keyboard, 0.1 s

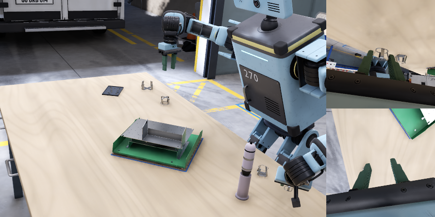R 59 515 1734, 1 100 -1, -73 0 -68, 45. L 492 733 1107, 21 70 68, -94 -6 35, 35. Base. Camera 1546, 2 39 92, 100 -6 0

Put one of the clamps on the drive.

L> a5 r11 w12 i2 e2 j4 x8
